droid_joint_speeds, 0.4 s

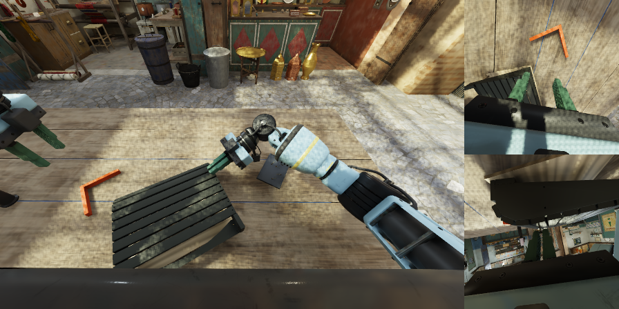R joints 84 16 -61 76 -68 75 -72, 477 63 127, -41 78 -46, -88 -47 0, 6. L joints 151 77 -112 108 -80 98 -56, 434 437 256, 0 0 -100, 100 6 0, 46. Torso joints 398. Base. Head 0 50. Camera 194 0 537, 64 0 -77, 0 -100 0

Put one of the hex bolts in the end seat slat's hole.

[-0.02, 0.00, 0.01, -0.01, 0.02, 0.00, -0.02, 1.00, 0.00, 0.00, 0.00, 0.00, 0.00, 0.00, 0.00, 0.58, 0.000, 0.000, 0.000, 0.000, 0.00, 0.00]
